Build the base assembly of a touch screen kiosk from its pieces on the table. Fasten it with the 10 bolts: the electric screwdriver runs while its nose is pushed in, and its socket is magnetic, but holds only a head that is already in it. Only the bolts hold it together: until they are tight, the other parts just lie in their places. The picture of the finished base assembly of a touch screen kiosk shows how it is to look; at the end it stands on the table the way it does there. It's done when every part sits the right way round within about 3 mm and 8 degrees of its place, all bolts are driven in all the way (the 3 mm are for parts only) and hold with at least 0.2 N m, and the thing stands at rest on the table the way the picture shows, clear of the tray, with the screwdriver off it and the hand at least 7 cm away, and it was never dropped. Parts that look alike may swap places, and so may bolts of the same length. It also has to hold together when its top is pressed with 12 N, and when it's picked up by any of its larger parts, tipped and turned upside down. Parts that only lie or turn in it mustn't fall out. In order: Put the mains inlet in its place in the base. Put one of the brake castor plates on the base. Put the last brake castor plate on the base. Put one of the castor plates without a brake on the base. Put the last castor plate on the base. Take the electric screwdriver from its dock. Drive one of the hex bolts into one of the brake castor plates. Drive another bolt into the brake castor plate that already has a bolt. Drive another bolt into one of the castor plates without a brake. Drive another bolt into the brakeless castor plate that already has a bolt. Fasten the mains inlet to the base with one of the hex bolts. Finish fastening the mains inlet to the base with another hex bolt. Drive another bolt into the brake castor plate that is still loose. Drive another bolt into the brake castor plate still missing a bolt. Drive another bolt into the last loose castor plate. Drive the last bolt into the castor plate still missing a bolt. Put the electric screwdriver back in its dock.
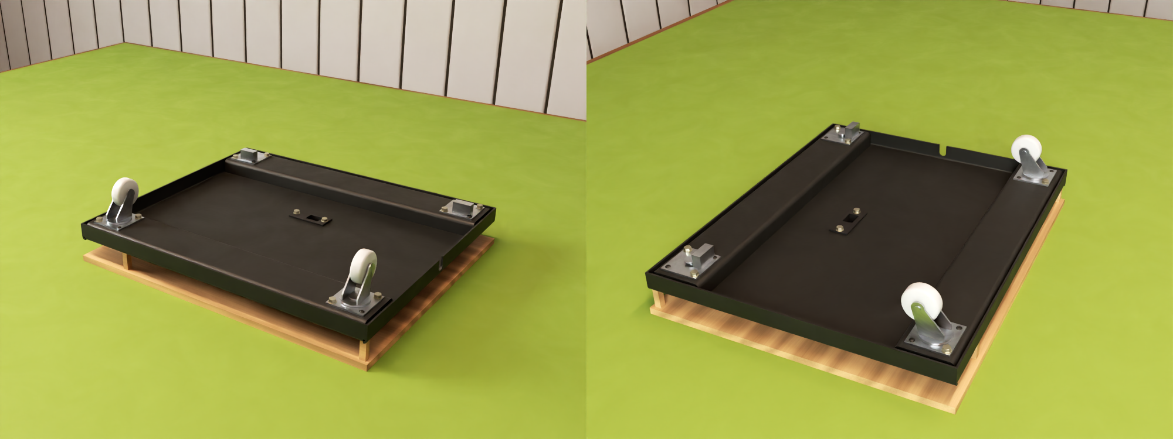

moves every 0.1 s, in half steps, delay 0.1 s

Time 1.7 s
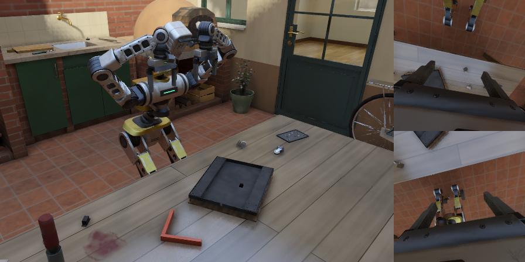C525 R466601570500600500427500432110e402580569 L512600614500600500573500568110e543579670

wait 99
E499500
E486501
E459504
E426507
E399510
E389511
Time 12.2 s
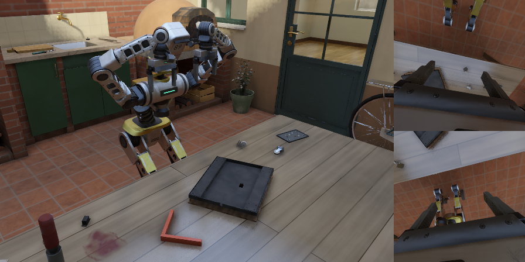C525 R466601570500600500427500432110e402580569 L512600614500600500573500568110e543579670

E398510
E426507
hold
hold
hold
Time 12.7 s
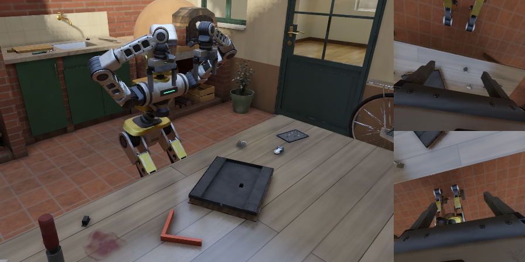C525 R466601570500600500427500432110e402580569 L512600614500600500573500568110e543579670

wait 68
E500501
E509511
E524528
E535539
E530534
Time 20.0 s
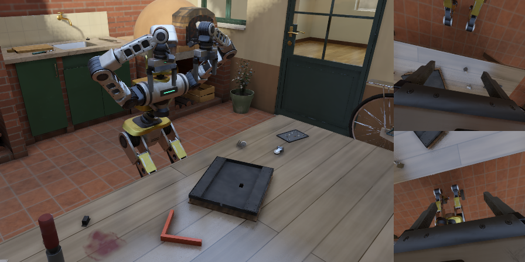C525 R466601570500600500427500432110e402580569 L512600614500600500573500568110e543579670

hold
hold
hold
hold
hold
hold
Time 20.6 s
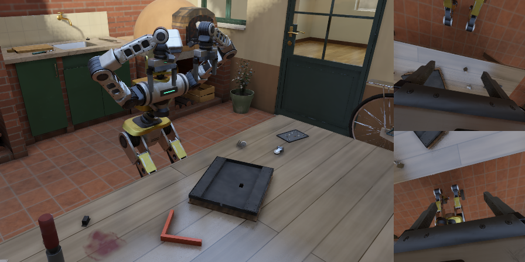C525 R466601570500600500427500432110e402580569 L512600614500600500573500568110e543579670

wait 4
R500494500 L500494500
R500480500e500480500 L500480500e500480500
R500464500e498462499 L500464500e502462501
R500452500e498448499 L500452500e502448501
R500446500e498444499 L500446500e502444501
R500444500e499442497 L500444500e503442499
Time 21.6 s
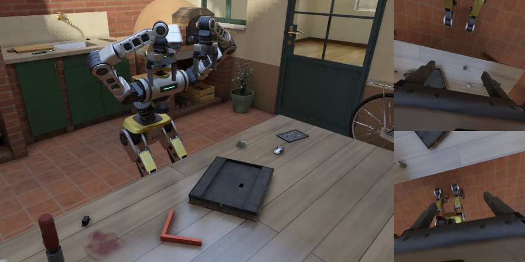C525 R466594570500600500427500432110e402573569 L512593614500600500573500568110e543572670

R500448500e498444495 L500448500e504444500
R500460500e497454492 L500460500e507454499
R500476500e497468492 L500476500e510468498
hold
hold
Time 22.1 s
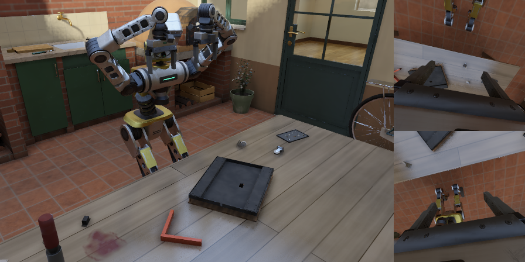C525 R466582570500600500427500432110e402561569 L512581614500600500573500568110e543560670

hold
hold
hold
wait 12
L498500499 B500500497
R492500499500502500500 L496500494500502500500 B501500488
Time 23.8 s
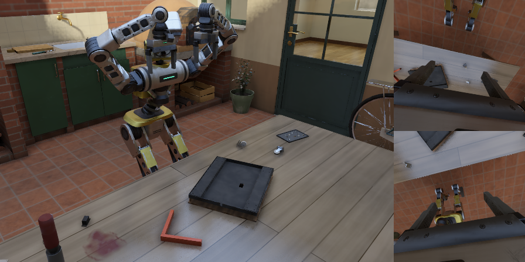C525 R466582570500600500427500432110e402560569 L512581614500600500573500568110e543560670

R480500496500506500500e481500505 L488500486500506500500 B502500475
R468500494500508500500 L482500480500508500500 B502500462
R464500495500510500500e465500512 L478500479500510500500 B503500451
R465500498500510500500e464498517 L477500480500510500500 B504500442
R468500501500510500500e470498518 L478500483500510500500 B504500434
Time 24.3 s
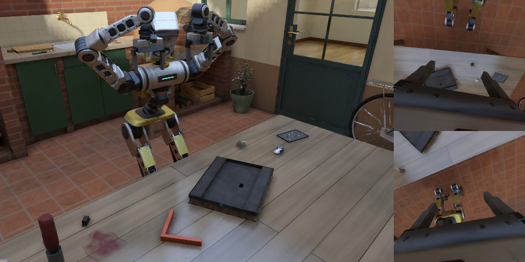C525 R450582567500600500417500445110e387561575 L503581604500600500583500555110e540559656

R471500501500508500500 L481500485500508500500 B504499429
R475498503500506500500e481500515 L482500490500506500500 B505499425
R483500504500504500500 L487500494500504500500 B505500423
R492500503500504500500 L494500498500504500500 B505500423
R498498502 B504500426
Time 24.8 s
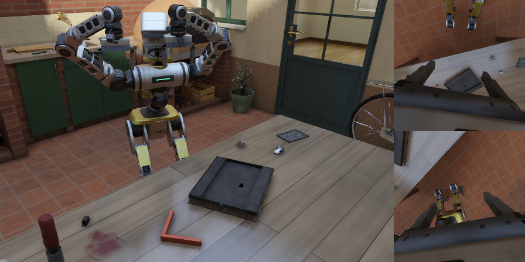C525 R417582570500600500403500476110e360561598 L479581586500600501597500524110e529559627

R502500498500498500500 L502500500500498500500 B504500431
R510500495 L508500501498496500500 B504500439
R517500491500496502500 L515500504498496500500 B504500447
R522500488500494502500e515498481 L521500504500494500500 B503499457
R525500486500492500500 L523500503500492500500 B502499468
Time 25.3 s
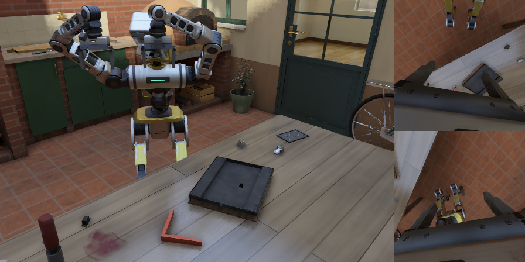C525 R396582578500600500400500499110e348560619 L461581579500600500600500501110e519559606

R526500483500490500500e517502471 L526500504500490500500 B501500481
R532498482500488500500 L533500505500490500500 B501500492
R534500481500490500500 L535500504500490500500 B508500499
R525500486500492500500e516498476 L524500503500492500500 B522500501
R515502487 L514502498502494499500 B537500501
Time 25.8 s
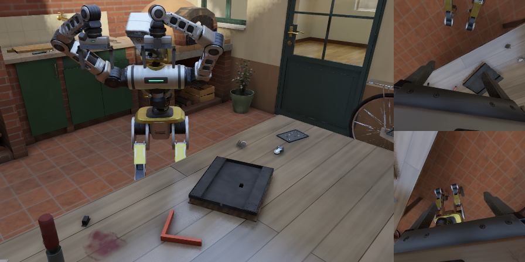C525 R398582576500600500400500497110e350560617 L463581579500600500600500503110e522560601

R507504488500498500500 B549500500
B556500500
R500500500 B559500500
L500500500 B558500500
B553500500
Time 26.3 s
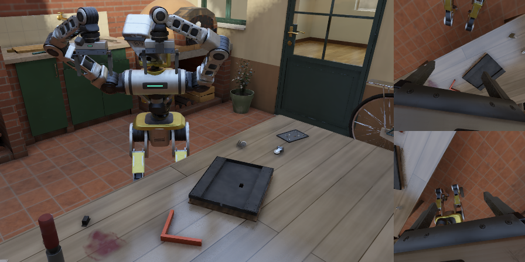C525 R402582548500600500400500494110e353560588 L466581553500600500600500506110e525560576

B544500500
B532500500
B518500500
B506500502
R504498501500498500500 L506498505498498501500 B502500510
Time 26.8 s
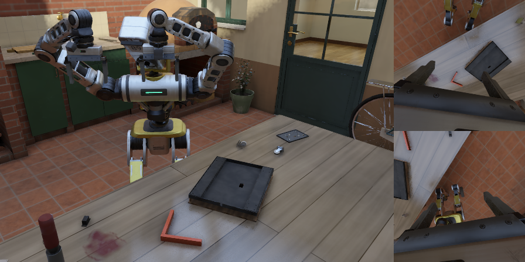C525 R403582526500600500400500494110e354560567 L468581531500600501600500505110e527560555

R515498495500496500500 L514498504498496501500 B505500522
R527500486500492500500 L525500501501492502500e522498512 B511501535
R532502481500490500500 L530502504502490501500 B515501546
R533502484500490500500 L529500510500490500500 B518501556
R531500490500490500500 L525500511500490500500 B520501564
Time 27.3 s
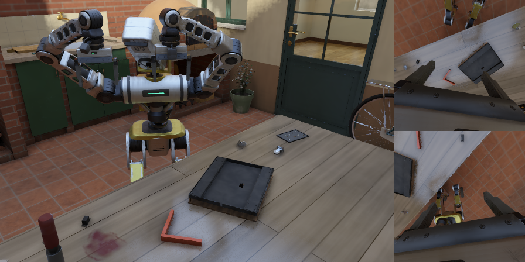C525 R418582516500600500402500479110e363559551 L480581530499600500598500520110e537560561

R527500492500492500500 L522500509500492500500 B521501570
R523500494500492500500 L519500508500492500500e514496515 B522501575
R518500497 L512500507 B523502577
R512500500500496500500 L508500506500498500500 B524502577
R506500500500498500500 B523501575
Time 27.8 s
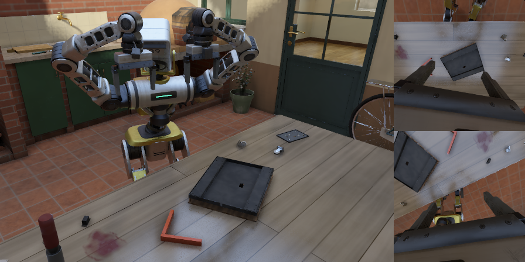C525 R454582499500600500415500448110e392558517 L508581533500600500585500552110e554560578

R498500500 L498498500 B521501571
R490500500500504500500 L493498497 B519501564
R485500501500506500500 L491500494500504500500 B517501556
R480500498500506500500 L489500486500506500500 B514501547
R474500495500506500500 L487500483501508498500 B511501536
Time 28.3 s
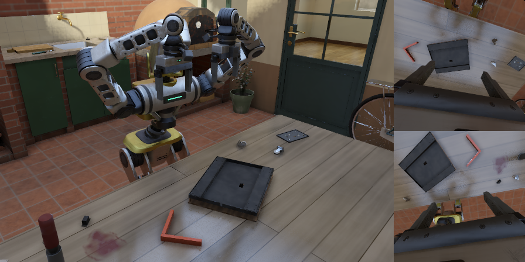C525 R485582492500600500430500429110e420558494 L529581539499600500570501571110e562560593

R469500492500508500500 L484500481501510498500 B507500524
R464500492500510500500 L481500477500510500500 B503500512
R463500491500512500500 L481500474500510500500
R467498495500510500500 L483500479500508500500
R480500496 L489500486500506500500
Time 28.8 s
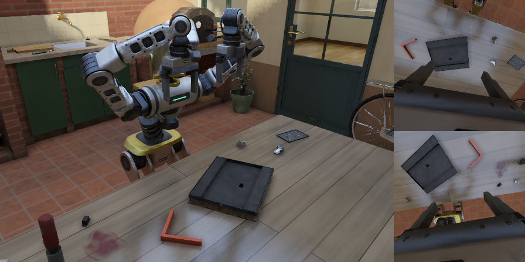C525 R488582490499600500430500428110e423560487 L532581537500600500570500572110e561559593

R490500498500502500500 L494500493
L499500497500502500500
hold
L500500500
hold
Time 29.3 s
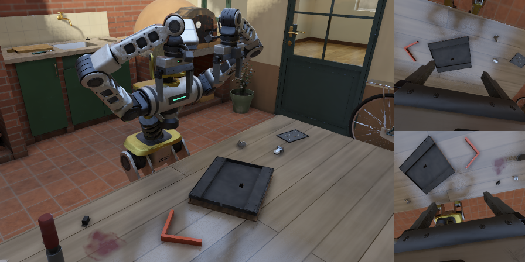C525 R484582489500600500428500431110e420561487 L530581534500600500573500569110e560559590

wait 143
R502502501
R504506500500502500500
R506510501502502501500e508508491
R508510501502502501500
R511512500502504501500e510512487
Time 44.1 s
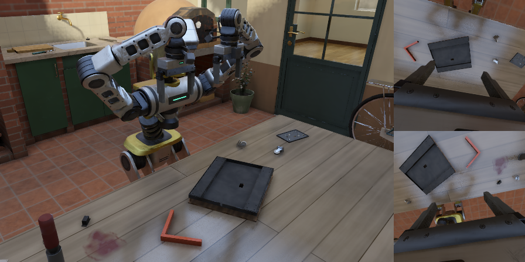C525 R485583489499600501427500432110e421562486 L530581534500600500573500569110e560559591

R513516501503504499500
R513520501504504500500e514520482
R513520501504506500500e518524479
R514522502504508500500e518524479
R516524503504508500500e518526479
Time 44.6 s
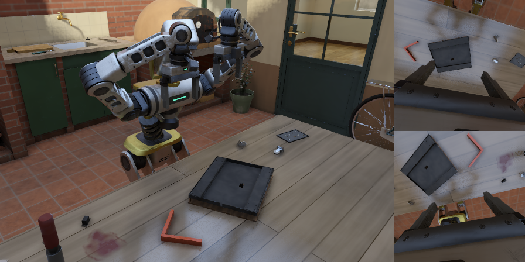C525 R488588490499600504424502435110e425566482 L530581534500600500573500569110e560559591

R518528504504508500500e518530478
R518530504507510499500e518532478
R518530504507512499500e517536477
R518530504508512497500e518542478
R518532504510514498500e517546477
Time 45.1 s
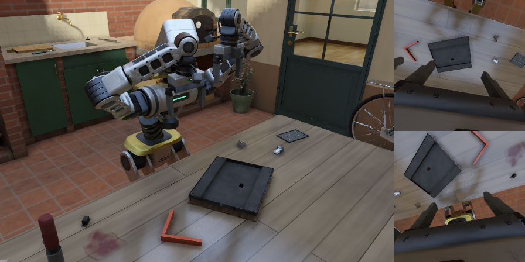C525 R493596491501600509418506443110e430574476 L530581534500600500573500569110e560559591

R518534504510516498500e517548477
R515536505511518496500e514552478
R516536503512520497500e513558480
R514536502514522497500e512560481
R514536502515524496500e509562484
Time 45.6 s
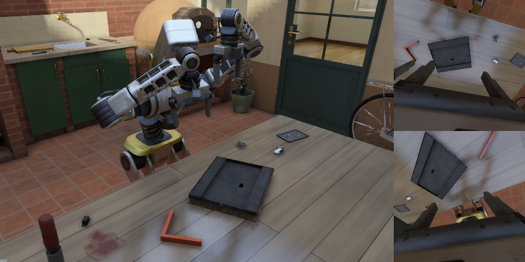C525 R498605491506598519410514458110e434588470 L530581534500600500573500569110e560560591

R511536500517528496500e504566486
R510538498519530497500e503568488
R509538495518532499500e500570491
R505538493518534499500e495572496
R502538490520538500500e492574499 Le500502500
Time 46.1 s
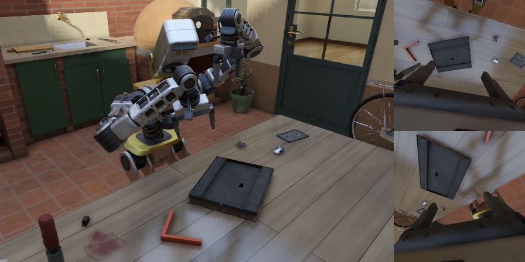C525 R500615491516594532403521488110e435606466 L530581534500600500573500569110e560559591

R501538487522540501500e488576503
R497540488522542501500e482572507
R494546484523544503500e477576512
R489542480523546503500e477572514
R485542478524548506500e472568519
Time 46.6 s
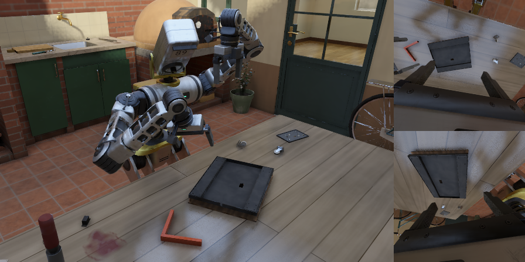C525 R500626487530586541406518530110e431626468 L530581534500600500573500569110e560559591

R481546474523552508500e468566523
R477546473524552510500e464562528
R471548472524554510500e460558531
R467548470523556512500e457554534
R461550470522556514500e455548537
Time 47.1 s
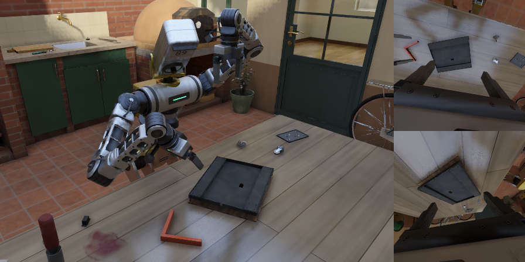C525 R493639480544580541433499574110e422643475 L530581534500600500573500569110e560559591

R456550470522556514500e453544538
R451550468521556516500e450538539
R446548470521556518500e449532541
R440546472518558519500e449524543
R436544472515558520500
